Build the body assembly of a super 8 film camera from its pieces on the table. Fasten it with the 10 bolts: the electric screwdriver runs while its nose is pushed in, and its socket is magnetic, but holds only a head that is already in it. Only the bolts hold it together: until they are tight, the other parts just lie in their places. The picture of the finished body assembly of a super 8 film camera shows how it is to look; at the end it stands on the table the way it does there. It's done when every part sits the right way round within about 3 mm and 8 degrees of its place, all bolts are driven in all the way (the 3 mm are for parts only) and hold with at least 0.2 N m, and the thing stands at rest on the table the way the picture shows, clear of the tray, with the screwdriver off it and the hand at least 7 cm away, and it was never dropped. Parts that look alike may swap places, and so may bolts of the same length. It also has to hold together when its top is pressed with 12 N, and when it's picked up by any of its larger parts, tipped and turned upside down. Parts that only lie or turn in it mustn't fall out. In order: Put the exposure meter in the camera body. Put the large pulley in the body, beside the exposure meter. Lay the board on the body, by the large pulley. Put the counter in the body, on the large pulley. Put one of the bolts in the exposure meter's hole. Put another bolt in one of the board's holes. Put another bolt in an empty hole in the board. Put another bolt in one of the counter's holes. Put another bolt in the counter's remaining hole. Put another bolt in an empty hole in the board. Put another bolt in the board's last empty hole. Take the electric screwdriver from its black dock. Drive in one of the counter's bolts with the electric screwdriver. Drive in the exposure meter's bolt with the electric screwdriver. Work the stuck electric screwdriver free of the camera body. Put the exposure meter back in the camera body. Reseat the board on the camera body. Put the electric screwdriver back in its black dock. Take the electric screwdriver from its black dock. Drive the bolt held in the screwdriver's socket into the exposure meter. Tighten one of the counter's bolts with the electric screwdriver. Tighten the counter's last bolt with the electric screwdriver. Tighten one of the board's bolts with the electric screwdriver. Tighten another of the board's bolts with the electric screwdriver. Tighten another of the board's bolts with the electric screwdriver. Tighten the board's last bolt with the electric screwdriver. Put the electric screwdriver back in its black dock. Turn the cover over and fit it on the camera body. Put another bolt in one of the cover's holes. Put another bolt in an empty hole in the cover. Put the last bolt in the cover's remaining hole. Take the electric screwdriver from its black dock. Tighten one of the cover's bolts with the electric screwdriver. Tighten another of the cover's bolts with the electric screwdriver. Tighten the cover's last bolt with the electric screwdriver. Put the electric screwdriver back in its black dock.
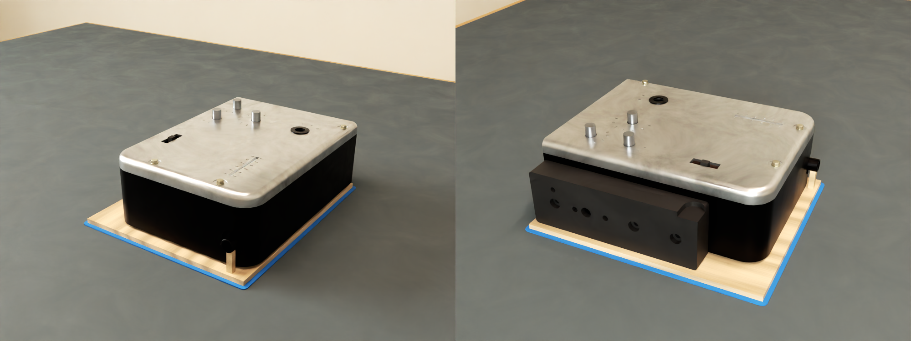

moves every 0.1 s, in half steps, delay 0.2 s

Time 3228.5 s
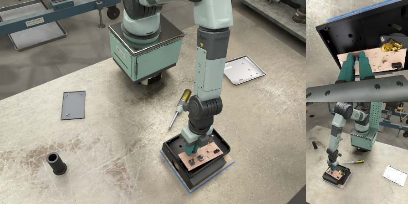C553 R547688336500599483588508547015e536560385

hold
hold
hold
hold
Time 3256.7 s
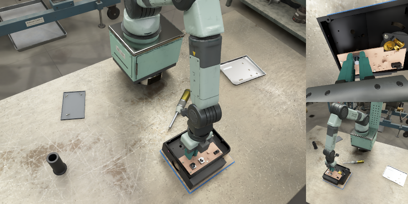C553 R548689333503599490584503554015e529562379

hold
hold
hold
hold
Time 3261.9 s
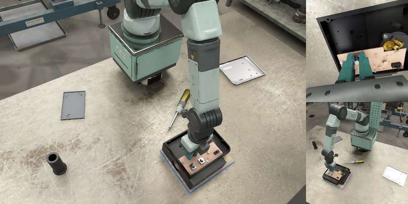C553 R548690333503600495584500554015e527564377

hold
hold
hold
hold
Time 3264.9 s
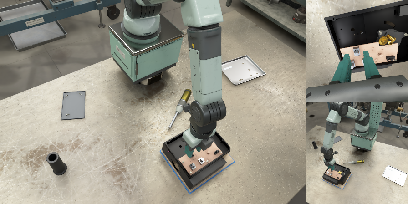C553 R548680333503600495584500554030e526557382

hold
hold
hold
hold
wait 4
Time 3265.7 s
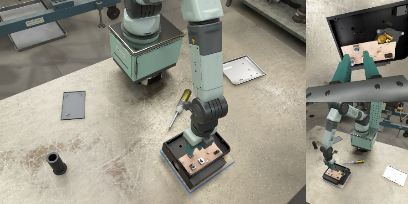C553 R548679333503600495584500554030e525556382

hold
hold
hold
hold
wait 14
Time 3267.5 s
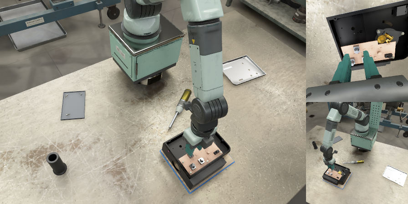C553 R548679333503600495584500554030e525556382

hold
hold
hold
hold
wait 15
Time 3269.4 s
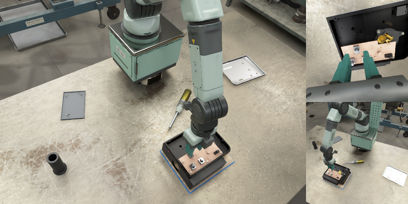C553 R548679333503600495584500554030e525556382

hold
hold
hold
hold
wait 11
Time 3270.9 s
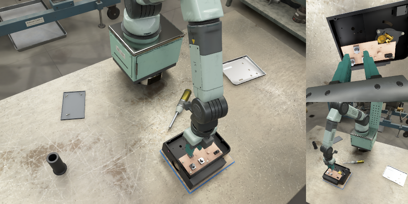C553 R548679333503600495584500554030e525556382

hold
hold
hold
hold
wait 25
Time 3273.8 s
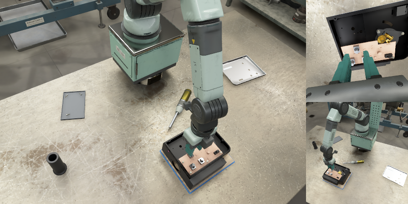C553 R548679333503600495584500554030e525556382

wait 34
R500496500
R500490500
R501486502
R504482502
R514490510503500501500
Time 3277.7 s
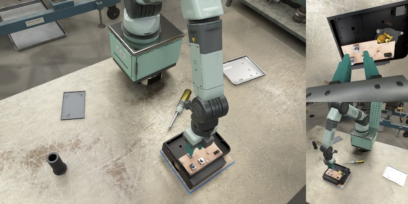C553 R548677333503600495584500554030e525556383

R527510525507498503500
R540524539508498505491
R550526547508498505500
R546522544508498505483
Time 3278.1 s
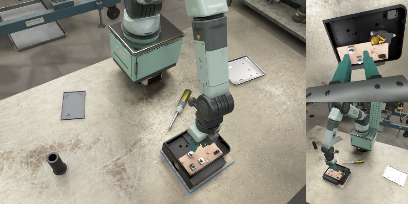C553 R552677337502600498583499555030e527555384

R536516534507500503500
R519512519
R508512509
R502512503
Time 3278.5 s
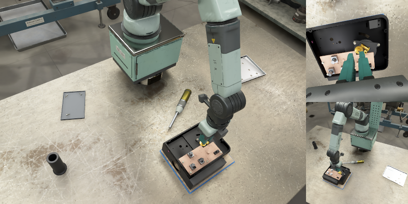C553 R561682345499600503583499555013e535558386

R500508500
R500504500
hold
hold
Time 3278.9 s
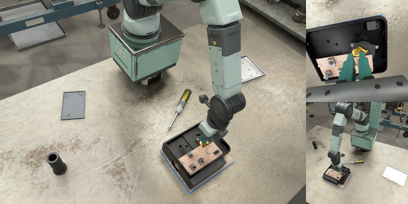C553 R561684346499600503583499555013e536559385

hold
hold
hold
hold
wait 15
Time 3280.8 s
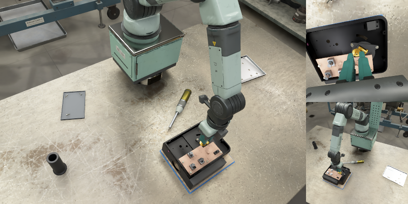C553 R561684346499600503583499555013e536559385

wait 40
R500502500
R500504500500498500500
R499508498
R499512498
R500516500502500499500
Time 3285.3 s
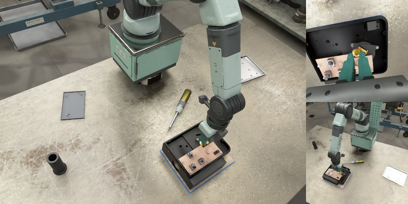C553 R561684346499600503583499556013e536559385

R500520500
R500518500
R500512500
R500508500
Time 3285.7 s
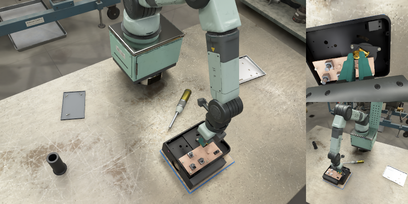C553 R561688346500600504583498556013e537563383

R500504500500500500487
hold
hold
hold
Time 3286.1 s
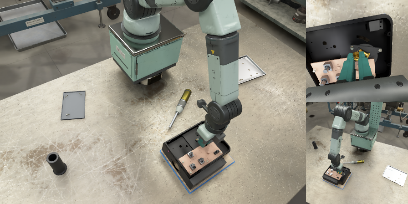C553 R561689346500600504583498556011e537563382

hold
hold
hold
hold
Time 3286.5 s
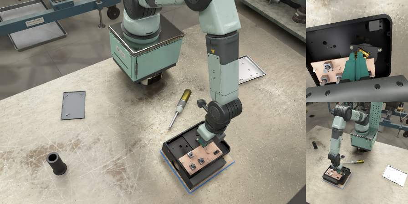C553 R561689346500600504583498556005e537563382

hold
hold
hold
hold
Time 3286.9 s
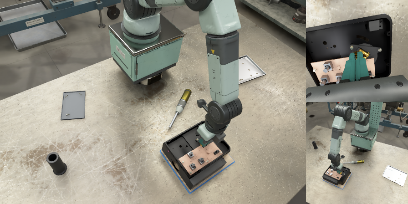C553 R561689346500600504583498556005e537563382

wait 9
R498502501498500501500
R498500501497502499500
R499500503497502499500
hold
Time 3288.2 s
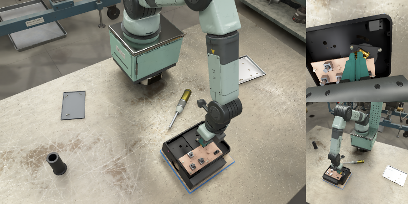C553 R561689346500600503583499556005e537563383

R500500500497500499500
R500498500496500500500
hold
hold
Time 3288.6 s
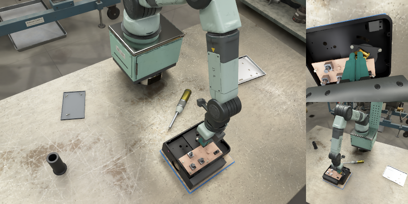C553 R561689346500600502583499555005e537562383

hold
hold
hold
hold
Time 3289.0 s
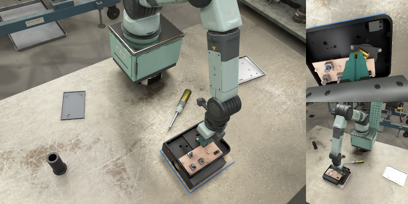C553 R561689346500600500583500555005e538562384

hold
hold
hold
hold
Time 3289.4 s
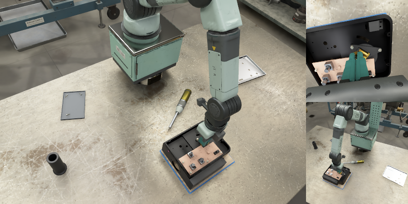C553 R561689346500600500583500555005e538562384

hold
hold
hold
hold
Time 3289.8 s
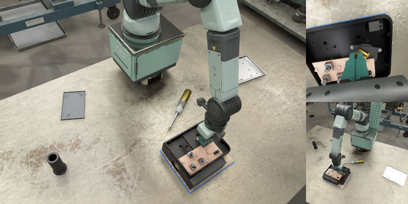C553 R561689346500600500583500555005e538562384

R500500500500502500514
R500500500500502500508
hold
hold
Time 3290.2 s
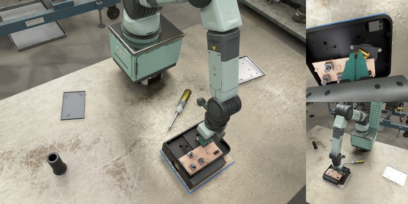C553 R561689346500600500584500555005e538562384

hold
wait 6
R500498500
R500494500
R500486500
